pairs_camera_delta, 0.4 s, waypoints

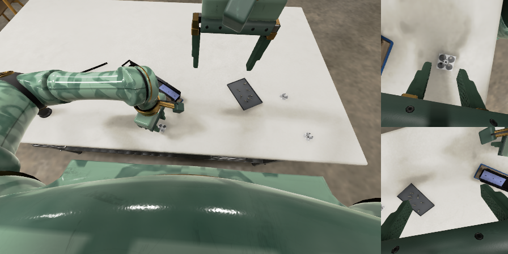R 73 -144 282, 0 36 93, -100 -6 2, 110. L -115 -14 470, 0 36 93, -34 88 -34, 42. Base. Camera 483, 0 -36 -93

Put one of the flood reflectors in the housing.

R: position x=+0 y=+0 z=+0 | L: position x=+0 y=+14 z=+29 rotation rx=-0.1 ry=-0.3 rz=-0.7
